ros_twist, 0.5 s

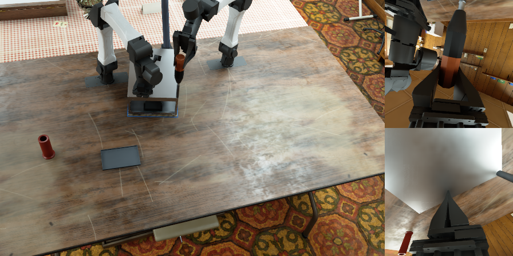R 303 -149 893, 8 11 -99, 48 86 13, 0. L 347 -49 1066, 77 -54 -35, 58 82 1, 34. Camera 1401 -410 2071, -58 25 -78, 29 95 9

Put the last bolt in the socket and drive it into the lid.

right_twist: {linear: {x: 0.000, y: 0.000, z: 0.000}, angular: {x: 0.00, y: 0.00, z: 0.00}}
right_gripper: {position: 0.000}
left_twist: {linear: {x: 0.000, y: 0.000, z: 0.000}, angular: {x: 0.00, y: 0.00, z: 0.00}}
left_gripper: {position: 0.024}
